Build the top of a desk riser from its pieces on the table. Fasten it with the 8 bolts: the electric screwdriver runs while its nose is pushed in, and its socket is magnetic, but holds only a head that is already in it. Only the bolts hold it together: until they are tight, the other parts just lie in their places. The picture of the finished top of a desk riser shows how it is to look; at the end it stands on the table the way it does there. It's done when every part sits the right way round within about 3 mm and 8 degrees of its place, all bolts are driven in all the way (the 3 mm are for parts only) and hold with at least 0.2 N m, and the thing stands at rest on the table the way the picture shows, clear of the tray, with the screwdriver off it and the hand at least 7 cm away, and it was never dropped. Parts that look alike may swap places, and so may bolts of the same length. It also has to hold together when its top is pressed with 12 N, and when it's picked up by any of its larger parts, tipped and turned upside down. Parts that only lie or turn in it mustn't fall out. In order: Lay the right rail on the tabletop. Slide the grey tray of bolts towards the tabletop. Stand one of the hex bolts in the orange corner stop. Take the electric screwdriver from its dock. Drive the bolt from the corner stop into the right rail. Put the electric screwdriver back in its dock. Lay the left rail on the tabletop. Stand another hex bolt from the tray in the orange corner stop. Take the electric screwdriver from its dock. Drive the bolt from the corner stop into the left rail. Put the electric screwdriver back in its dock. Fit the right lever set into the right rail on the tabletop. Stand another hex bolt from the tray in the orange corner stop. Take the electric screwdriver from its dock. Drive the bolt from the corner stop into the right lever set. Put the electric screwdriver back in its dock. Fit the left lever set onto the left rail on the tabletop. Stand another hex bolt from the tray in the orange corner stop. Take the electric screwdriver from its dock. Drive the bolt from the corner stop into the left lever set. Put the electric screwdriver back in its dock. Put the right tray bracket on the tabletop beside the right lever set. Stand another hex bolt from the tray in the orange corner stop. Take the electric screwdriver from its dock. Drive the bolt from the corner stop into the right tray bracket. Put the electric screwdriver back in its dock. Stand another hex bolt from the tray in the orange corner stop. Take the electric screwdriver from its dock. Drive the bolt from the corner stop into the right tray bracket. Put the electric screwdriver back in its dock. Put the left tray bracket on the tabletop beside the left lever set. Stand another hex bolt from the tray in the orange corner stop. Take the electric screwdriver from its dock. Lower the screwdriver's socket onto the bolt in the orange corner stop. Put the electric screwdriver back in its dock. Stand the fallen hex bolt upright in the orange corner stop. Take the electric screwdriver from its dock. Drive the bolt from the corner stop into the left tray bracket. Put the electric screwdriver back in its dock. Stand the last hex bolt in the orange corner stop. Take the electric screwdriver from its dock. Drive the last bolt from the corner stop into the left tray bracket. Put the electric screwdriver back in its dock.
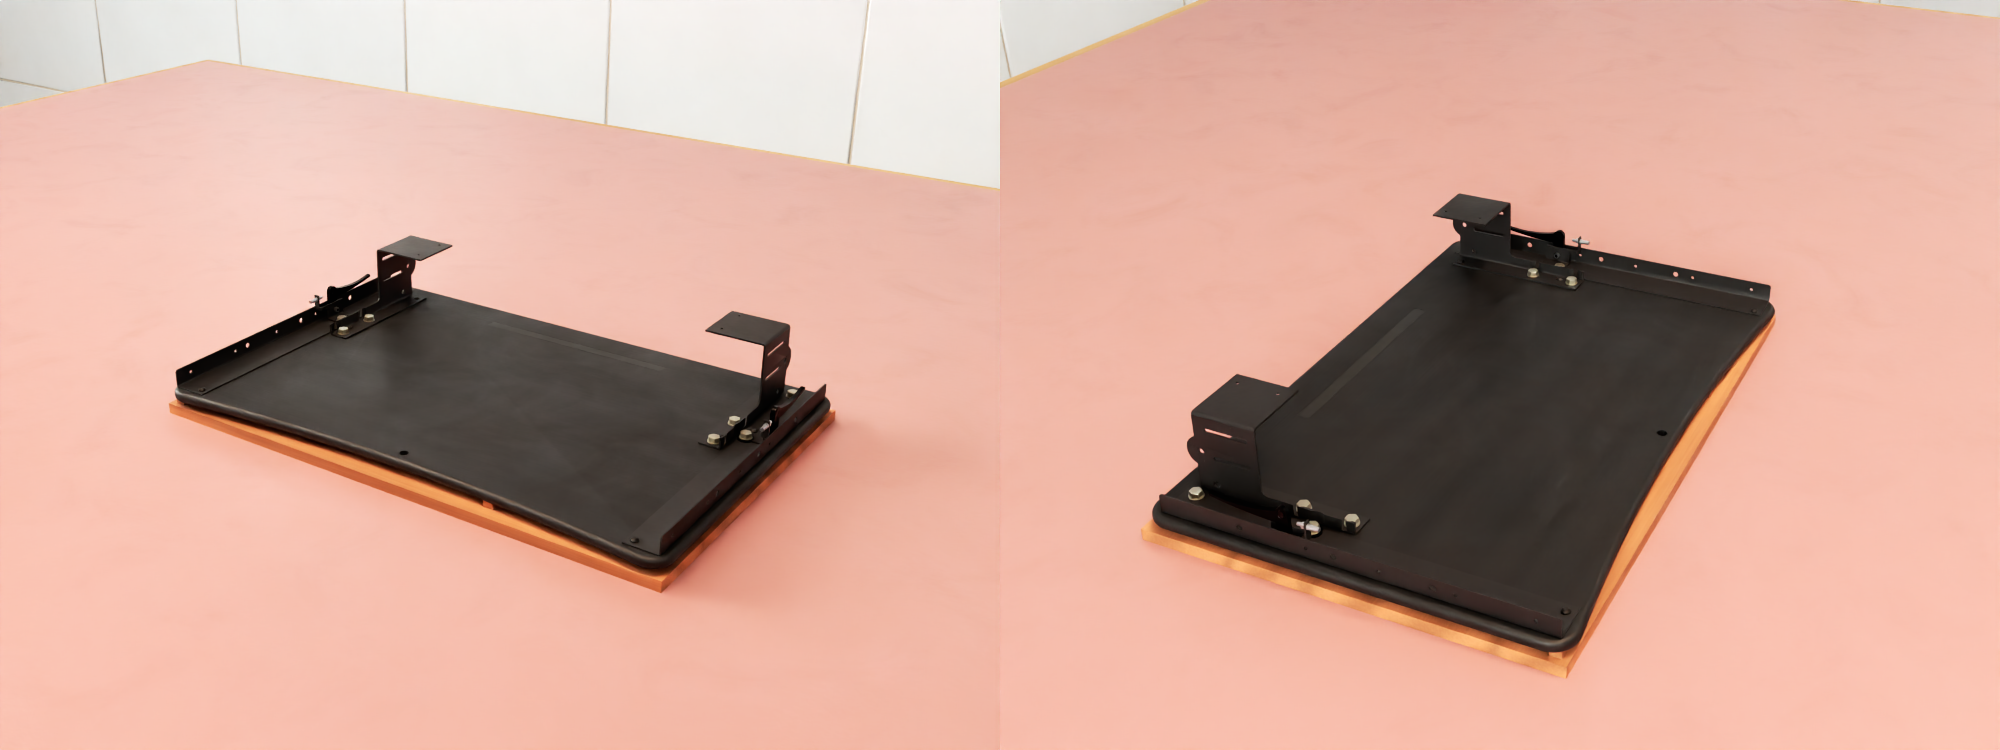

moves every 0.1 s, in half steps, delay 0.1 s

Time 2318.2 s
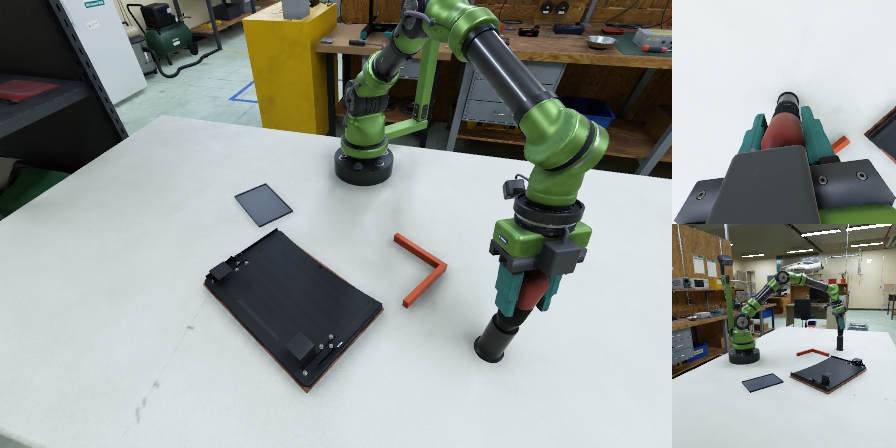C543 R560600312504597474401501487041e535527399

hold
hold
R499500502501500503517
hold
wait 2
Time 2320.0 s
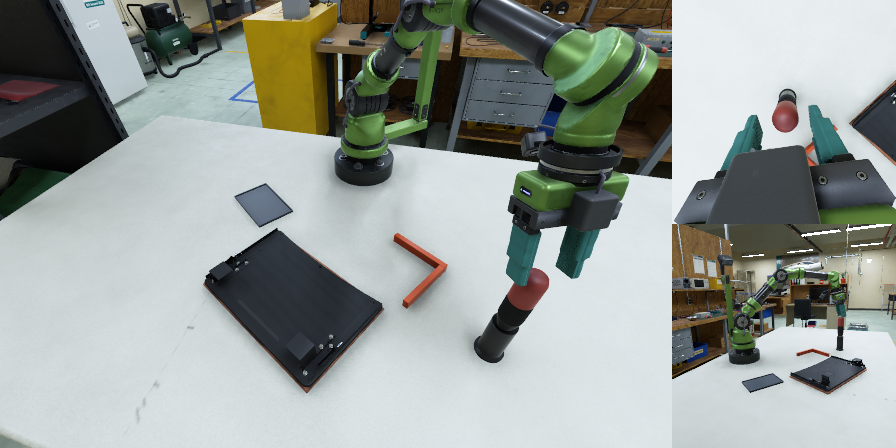C543 R560581312503597474401500487058e535525401

hold
hold
hold
hold
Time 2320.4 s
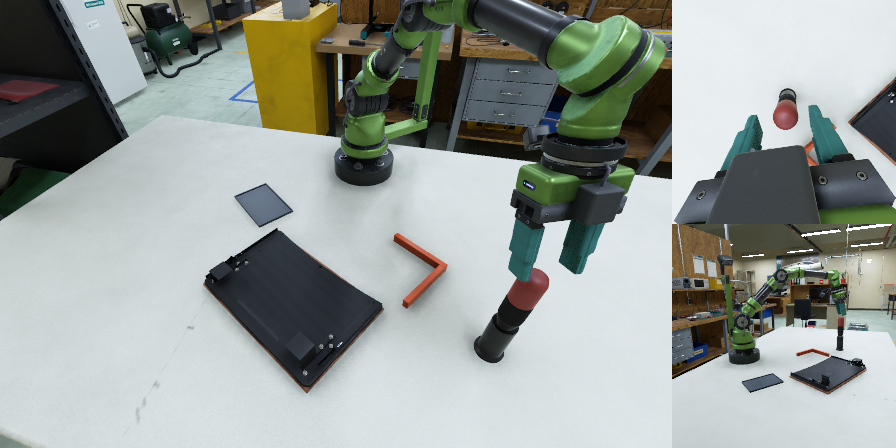C543 R560580312503597475401500487058e535525401

hold
hold
hold
hold
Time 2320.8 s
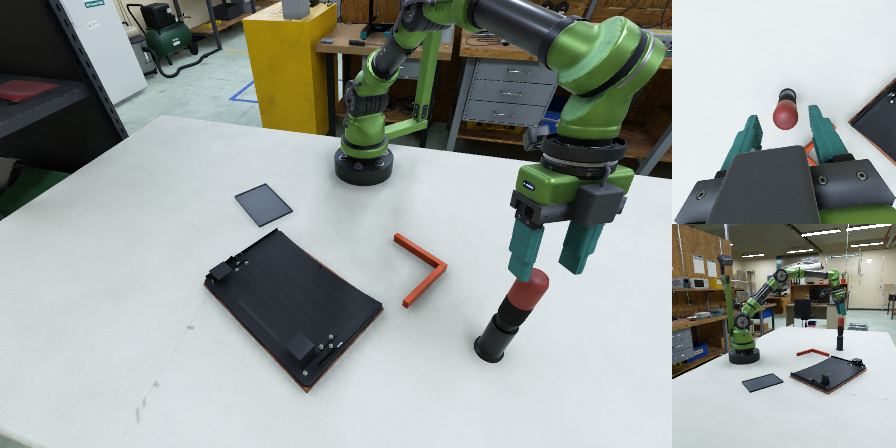C543 R560580312503597475401500487058e535525401

hold
hold
hold
hold
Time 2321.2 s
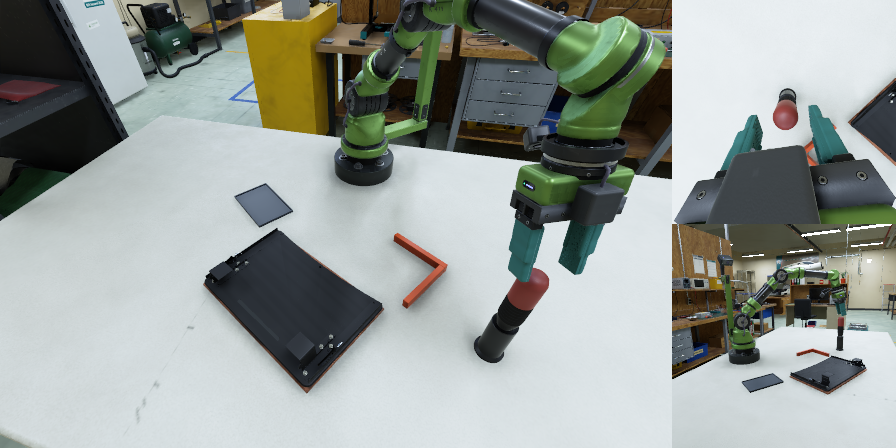C543 R560580312503597475401500487058e535525401

done
